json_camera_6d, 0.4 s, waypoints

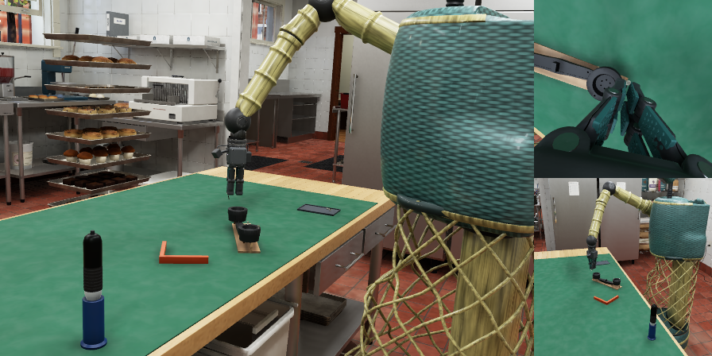R -109 39 1791, -6 98 19, -21 -20 96, 6. Base. Camera 523, 5 -98 -20
{"arm": {"position": [-0.109, 0.039, 1.791], "rotation": [-0.977, -0.014, -0.212, -0.205, -0.201, 0.958], "gripper": 0.006}, "base": [0.000, 0.000, 0.000]}

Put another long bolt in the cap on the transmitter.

{"arm": {"position": [-0.091, 0.048, 1.793], "rotation": [-0.978, -0.013, -0.210, -0.203, -0.201, 0.958], "gripper": 0.000}, "base": [0.000, 0.000, 0.000]}
